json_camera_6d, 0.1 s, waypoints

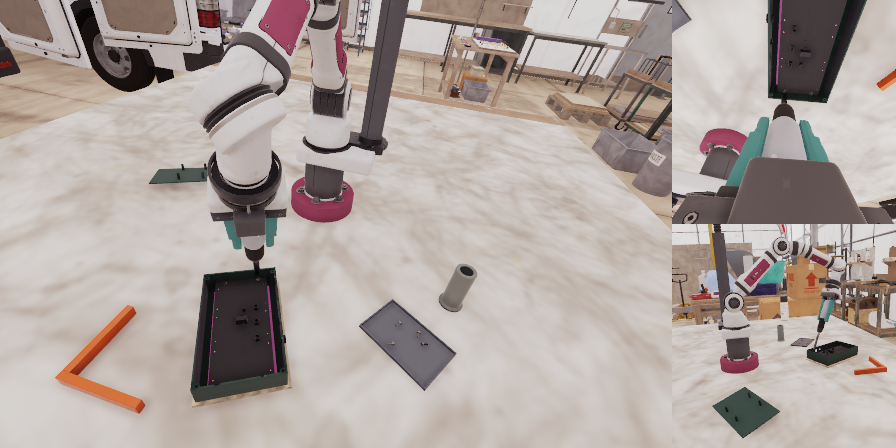R -119 23 449, -19 45 87, -97 7 -24, 34. Camera 1258, 10 -78 -62
{"arm": {"position": [-0.119, 0.023, 0.449], "rotation": [0.168, 0.888, -0.427, -0.968, 0.067, -0.242], "gripper": 0.034}}

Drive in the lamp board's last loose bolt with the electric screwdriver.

{"arm": {"position": [-0.119, 0.017, 0.444], "rotation": [0.169, 0.888, -0.428, -0.968, 0.068, -0.241], "gripper": 0.000}}
